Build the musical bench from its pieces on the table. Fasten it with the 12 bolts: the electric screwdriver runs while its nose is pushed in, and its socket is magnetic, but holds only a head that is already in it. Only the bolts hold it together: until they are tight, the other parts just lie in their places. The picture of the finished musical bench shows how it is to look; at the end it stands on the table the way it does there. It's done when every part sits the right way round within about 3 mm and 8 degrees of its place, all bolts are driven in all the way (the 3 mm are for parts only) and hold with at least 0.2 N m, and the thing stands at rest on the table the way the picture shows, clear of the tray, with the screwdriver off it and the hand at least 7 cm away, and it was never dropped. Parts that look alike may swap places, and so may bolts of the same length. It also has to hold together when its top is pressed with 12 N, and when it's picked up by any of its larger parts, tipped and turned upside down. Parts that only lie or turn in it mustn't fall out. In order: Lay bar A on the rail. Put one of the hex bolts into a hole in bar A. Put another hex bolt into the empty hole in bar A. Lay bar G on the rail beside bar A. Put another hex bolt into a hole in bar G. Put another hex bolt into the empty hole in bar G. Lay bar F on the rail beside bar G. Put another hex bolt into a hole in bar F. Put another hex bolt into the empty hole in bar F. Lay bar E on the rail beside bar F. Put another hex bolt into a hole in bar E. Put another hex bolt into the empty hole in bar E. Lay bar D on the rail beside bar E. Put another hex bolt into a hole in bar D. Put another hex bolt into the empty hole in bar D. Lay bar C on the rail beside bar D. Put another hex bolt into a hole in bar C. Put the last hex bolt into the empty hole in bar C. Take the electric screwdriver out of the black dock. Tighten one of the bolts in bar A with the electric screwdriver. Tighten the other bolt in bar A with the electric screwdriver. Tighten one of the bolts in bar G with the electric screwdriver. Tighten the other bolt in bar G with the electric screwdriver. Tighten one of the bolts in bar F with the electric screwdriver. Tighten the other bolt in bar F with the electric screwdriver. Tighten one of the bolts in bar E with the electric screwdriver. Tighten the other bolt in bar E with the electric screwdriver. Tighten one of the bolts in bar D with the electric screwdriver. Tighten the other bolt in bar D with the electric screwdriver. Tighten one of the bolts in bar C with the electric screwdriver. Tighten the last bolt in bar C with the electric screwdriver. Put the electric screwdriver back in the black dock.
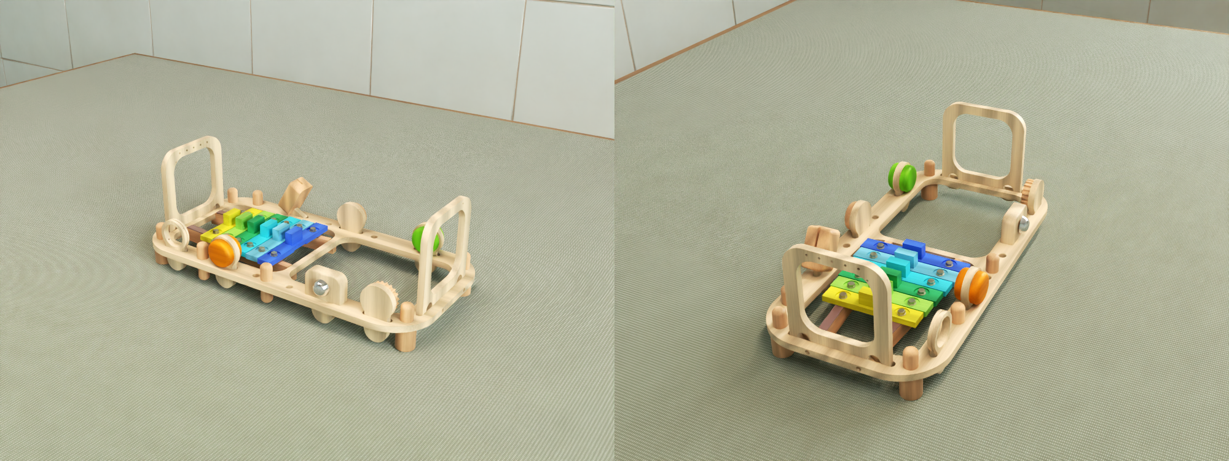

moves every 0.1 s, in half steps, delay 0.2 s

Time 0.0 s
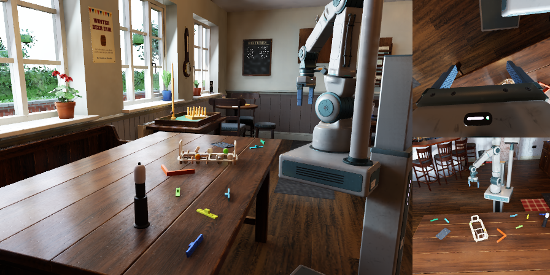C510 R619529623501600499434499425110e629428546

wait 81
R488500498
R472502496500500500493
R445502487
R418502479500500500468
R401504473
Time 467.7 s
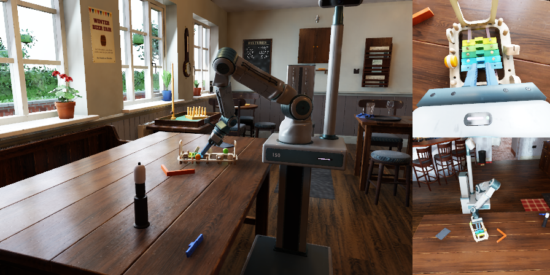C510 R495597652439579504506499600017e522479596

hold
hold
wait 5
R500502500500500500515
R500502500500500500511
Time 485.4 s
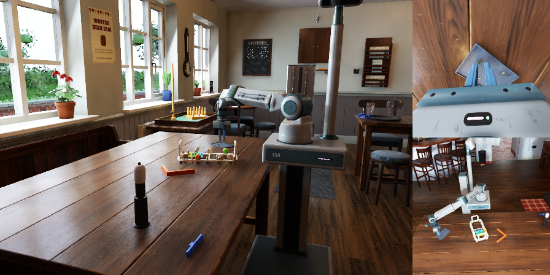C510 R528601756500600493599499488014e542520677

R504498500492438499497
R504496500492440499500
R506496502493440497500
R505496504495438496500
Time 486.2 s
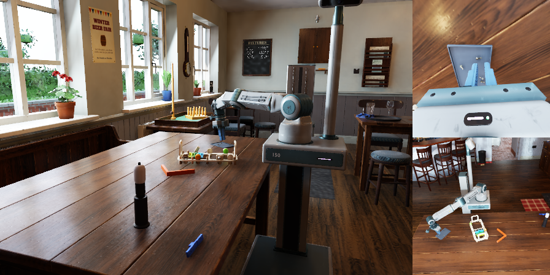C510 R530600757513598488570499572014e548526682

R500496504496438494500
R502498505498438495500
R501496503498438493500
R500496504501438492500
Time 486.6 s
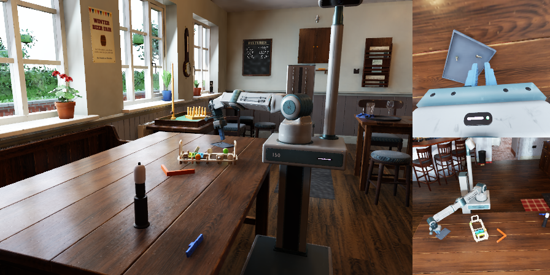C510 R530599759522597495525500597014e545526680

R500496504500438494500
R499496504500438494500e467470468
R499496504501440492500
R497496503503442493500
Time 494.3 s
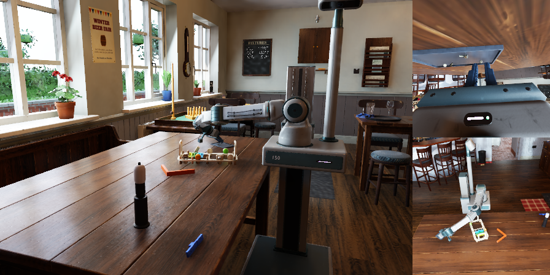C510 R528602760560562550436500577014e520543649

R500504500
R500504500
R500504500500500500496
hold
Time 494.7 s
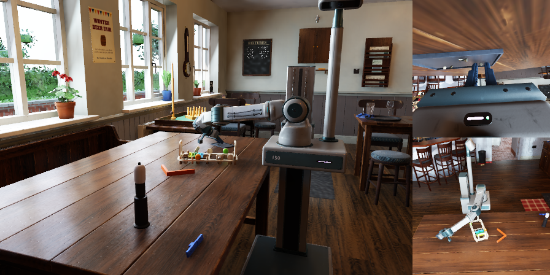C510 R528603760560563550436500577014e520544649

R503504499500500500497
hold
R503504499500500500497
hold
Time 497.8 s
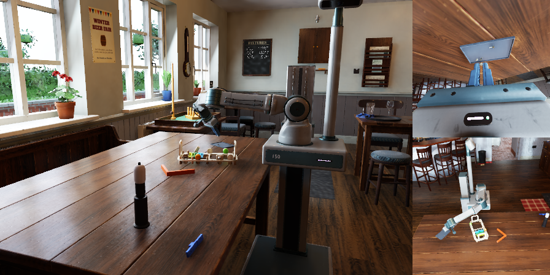C510 R521587734547584528451499587006e513522634

R468488395480528546500
R468490395482528547500e527404459
R470492394484526547500
R471492392486526546500
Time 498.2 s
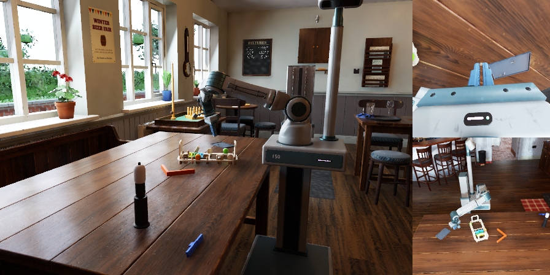C510 R515584711520598508468498595006e514502624

R471496392490524543500
R470502394492522542500
R469504396495522541500e538438446
R472506401497520535500
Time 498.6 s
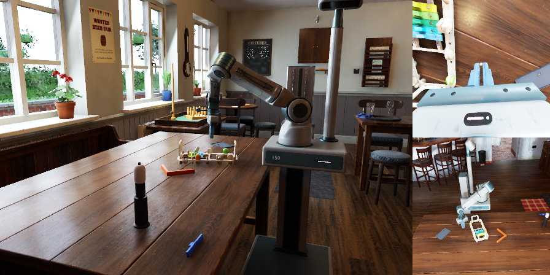C510 R508583688487599499486499599006e522483613

R473512404497516529500
R477520416499514525500
R480528434499510519500
R487530456499506513500
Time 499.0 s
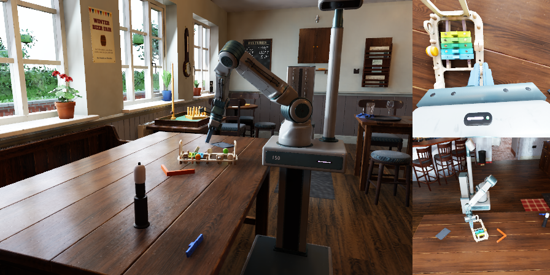C510 R501586665461592501502499600006e530470600

R491524479499504508500
R498516495500502504500
hold
hold
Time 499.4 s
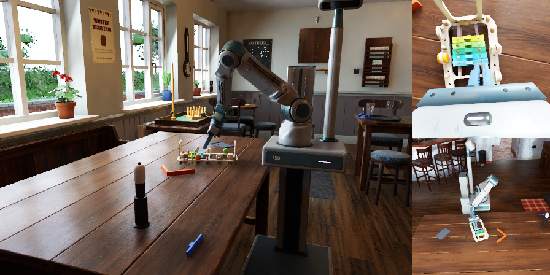C510 R499591659455589503505500600006e529472598

hold
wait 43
R497502501
R496506500
R493512502
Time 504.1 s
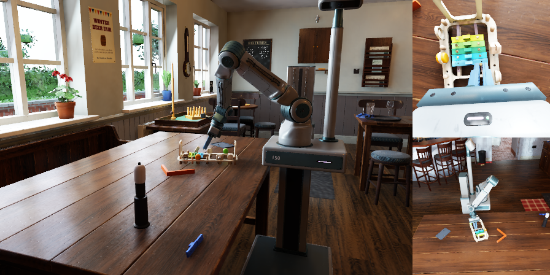C510 R499592659455589503505499600006e529473598

R491516501
R491516501
R496510500
R500506500500502500500
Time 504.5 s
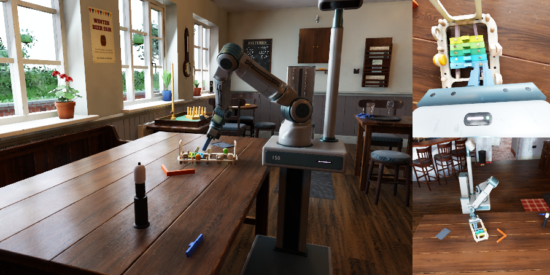C510 R497594660455589503505500600006e527475599

R503506499
R502506501
R502504501
R501504503
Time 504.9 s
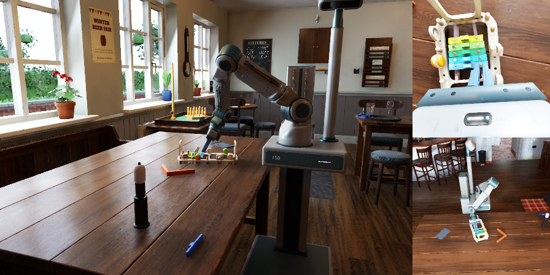C510 R497596660455589503506500600006e526476599

hold
R500502500
hold
R502502501
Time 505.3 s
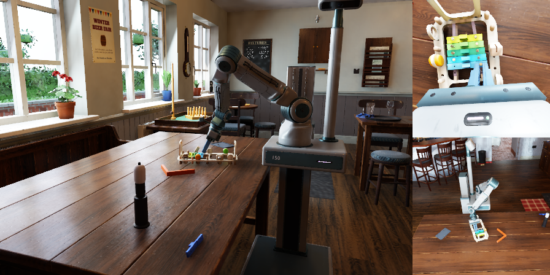C510 R497597660455589503506499600006e525477599

R499502502
hold
R496500499
R497500497
R500500496
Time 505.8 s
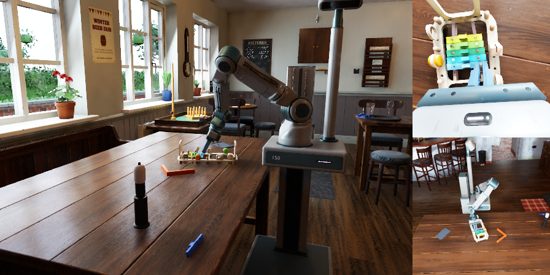C510 R497597660455589503506499600006e525477599

R503500497
R504500500
hold
R499502502
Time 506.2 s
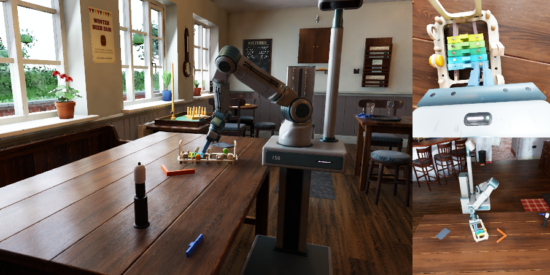C510 R497597659455589503506499600006e525477599

hold
hold
R502502501
hold
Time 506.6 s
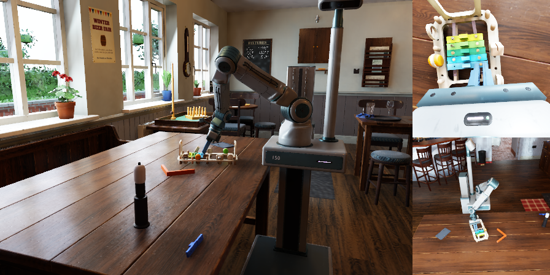C510 R497597660455589503506499600006e525478599

hold
hold
hold
hold
hold
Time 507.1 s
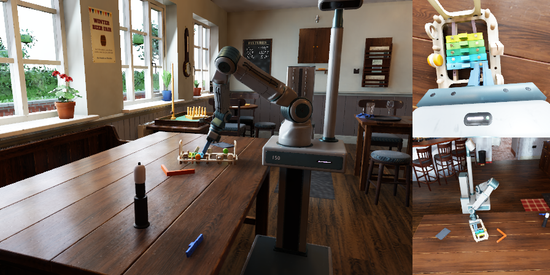C510 R497598660455589503506499600006e525478599

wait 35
R500500500500500500505
hold
R501500498
R501502498
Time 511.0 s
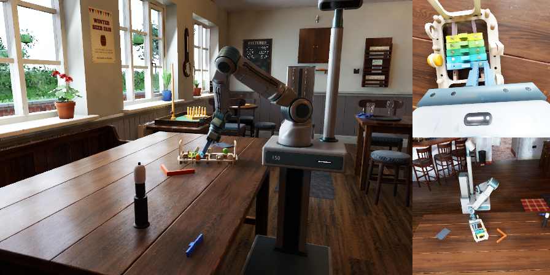C510 R497598660455589503506499600011e525478599

hold
hold
hold
R502490501
R504472501500504500500e514480491
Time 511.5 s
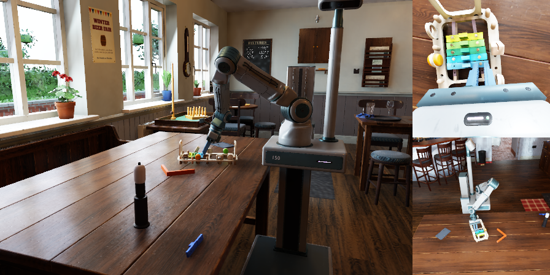C510 R497598660455589503506499600011e525478599

R509458516500520500500
R515454538499540497500
R520462555498554495500
R522474560498560493500
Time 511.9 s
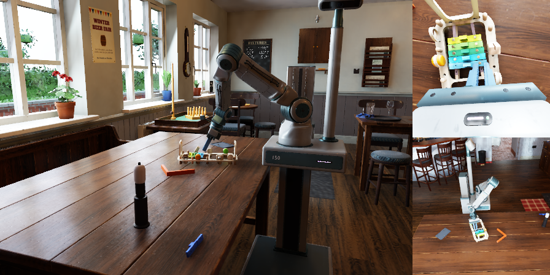C510 R499592662456589508516500599011e529472598

R518484558497562490500
R513488556494562489500e494508500
R510492553492560488500
R510496547490560487500
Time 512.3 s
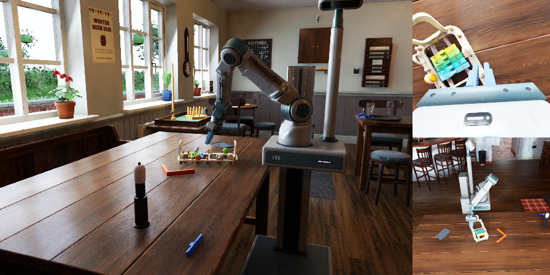C510 R503587673466592521552500586011e531469599

R512496546487562489500
R512496546485562490500
R513496544484560492500
R513496544485560494500
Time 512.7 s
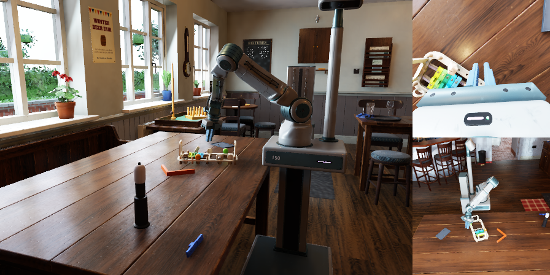C510 R506585684486596524586499550011e524479599

R514498542484562498500
R512500541483562500500
R512500541483560500500
R512498541485560501500
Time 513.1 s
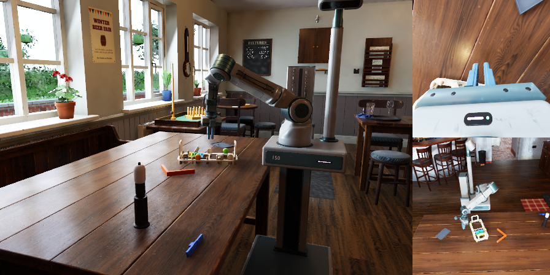C510 R508585692498599517599499514011e519487604

R512498541488560504500
R511500543490562505500
R511500543492562503500
R509498544495562502500
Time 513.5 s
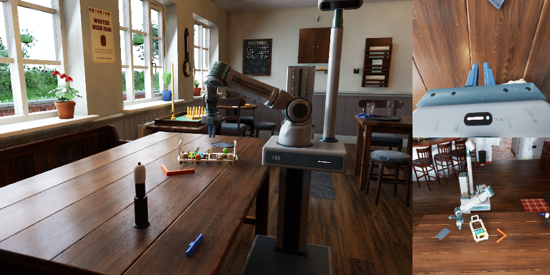C510 R511584701502600506595499469011e517493616

R511500543497562503500
R513502544499562502500
R513502544502562501500
R512502546500562500500
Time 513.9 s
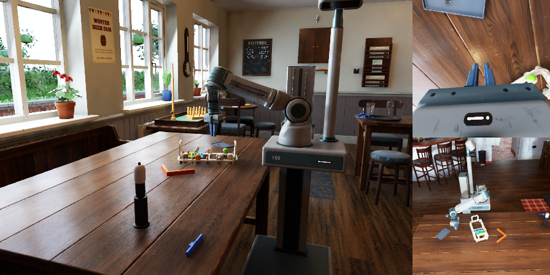C510 R513584710502600500571499430011e517498627

R514504548500562500500
R511506549500562500500e503534542
R509506549500562500500
R511504549502562501500
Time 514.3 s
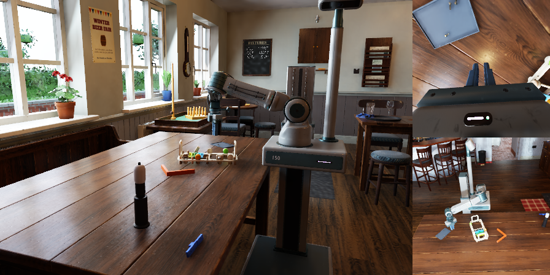C510 R515585720502600499533499405011e518503635

R514504553502562501500
R513506554500562500500
R513510556500560500500
R514516557500558500500
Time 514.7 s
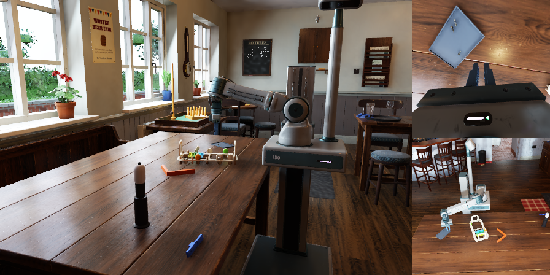C510 R518586732501600499482499402011e521511647

R515522549502550501500
R513528539502540501500
R507528526499530502500
R506522513499518502500
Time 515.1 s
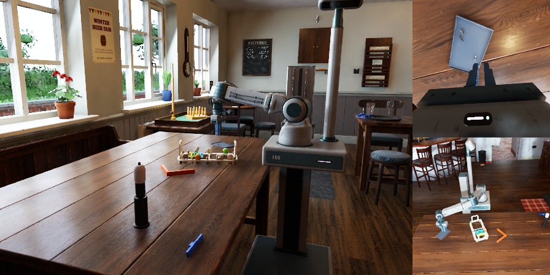C510 R521590743501600499445500417011e525517657

R502512505502510501500
R500504500
R500502500500500500500
hold
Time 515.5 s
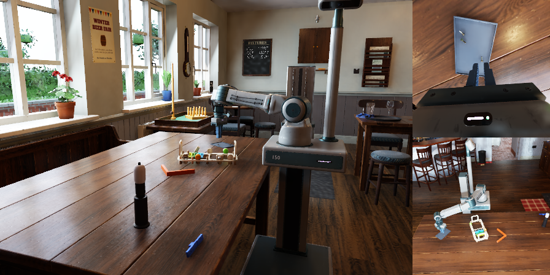C510 R521594746501600499435500424011e526520659

hold
hold
hold
hold
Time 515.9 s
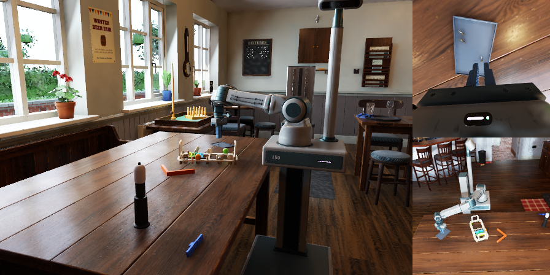C510 R522594746500600499435499424011e526520660

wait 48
R500498500500502500500
R497498501500506500500
R497498503500512500500
R497500503500516500500
R497500501500516500500
R497500501500510500500
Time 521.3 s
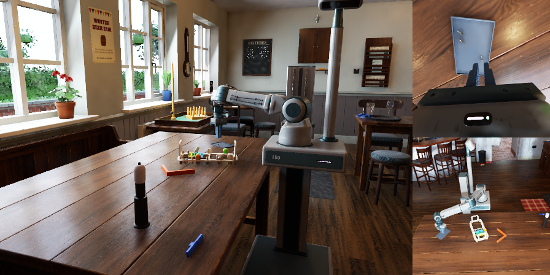C510 R521594747500600499430499428011e526520660

R497498501500506500500
R500500500
hold
hold
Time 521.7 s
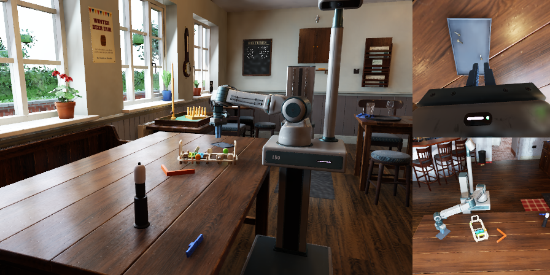C510 R521594747500600499425499433011e527520660

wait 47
R500504500
R500516500500504500500
R500528500500508500500
R502536501500512500500
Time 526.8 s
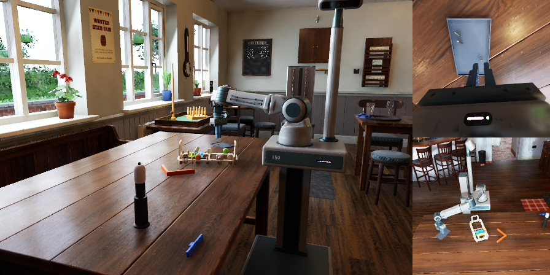C510 R520595747500600499425499434011e527520660

R503534499500512500500
R501526496500508500500
R499518497500504500500
R500512500
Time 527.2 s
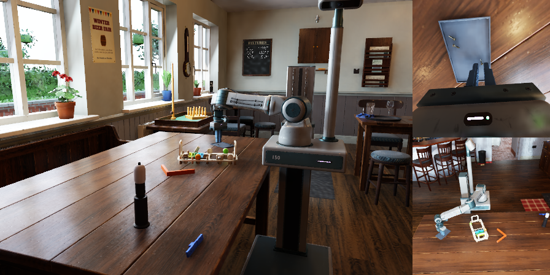C510 R521602747500600498420499440011e527524661

R502510501
R500508500
R498508499
R500506500
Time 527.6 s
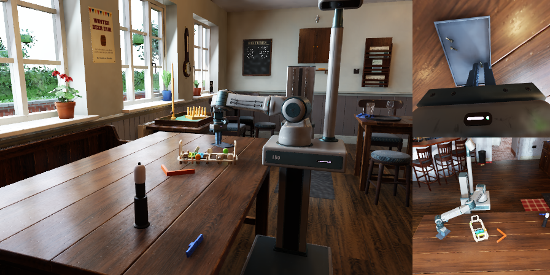C510 R521605747500600498420499441011e527526661

R500504500
R500504500
hold
hold
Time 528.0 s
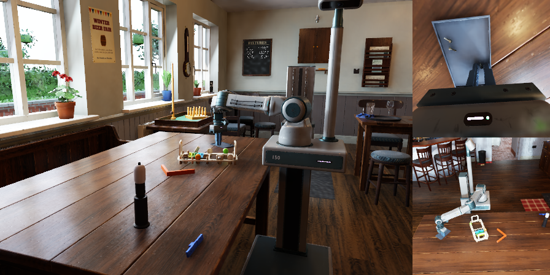C510 R521606747500600498420499441011e527527661

R500500500500500500497
hold
hold
R500500500500500500497
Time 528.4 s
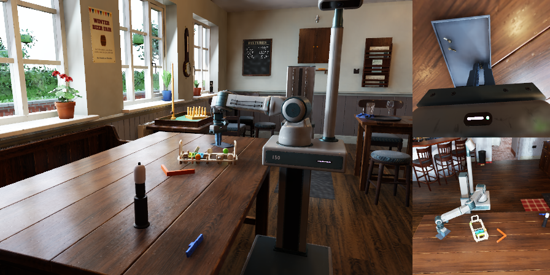C510 R521606747500600498420499441007e527527661

hold
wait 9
R500492500
R501486503500496500500
R501482503502478501500
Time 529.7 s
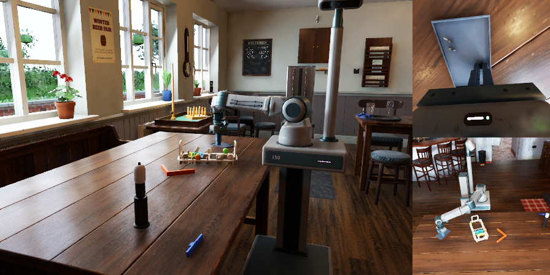C510 R521606747500600498420499441006e527527661

R500484500500456500500
R498486499500442500500
R502490501500438500500
R504494500500436500500
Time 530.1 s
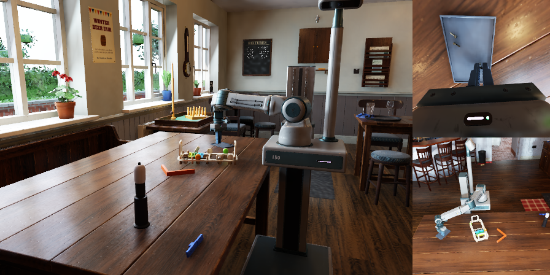C510 R521603747501600499434499424006e527524661

R504498500500434500500e500500500
R502502501500434500500
R502506501500434500500
R502506501500434500500
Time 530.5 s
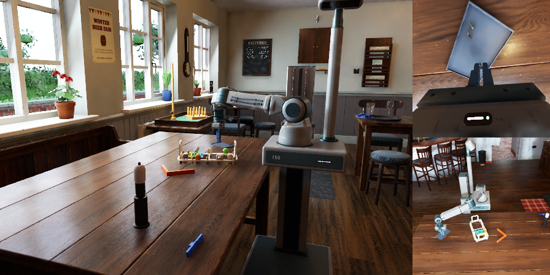C510 R522602747501600499477499403006e527523661

R500506500500436500500
R499506502500438500500
R499508502500442500500
R500508500500450500500
